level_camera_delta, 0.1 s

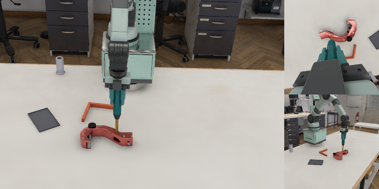R -53 885 1262, 0 100 0, -100 0 4, 32. Camera 1091, 3 56 83, 100 -5 0

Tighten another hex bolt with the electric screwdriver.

R500510501500500500468
